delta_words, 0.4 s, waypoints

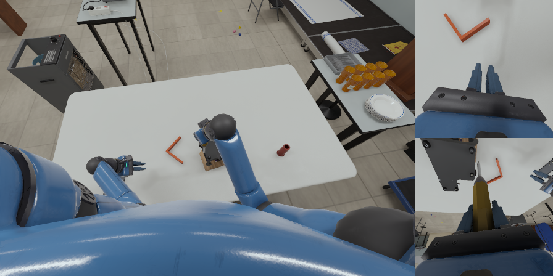R -23 600 330, -29 88 38, -80 -1 -60, 36. L -345 864 280, 52 81 25, 18 18 -97, 15. Base. Camera 977, 0 89 46, 100 0 0

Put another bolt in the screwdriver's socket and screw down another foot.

R right 24 down 9 near 8 cw 3 tipright 1 close 10 L left 84 down 25 near 39 tipnear 5 cw 7 tipleft 22 close 3 B500500500
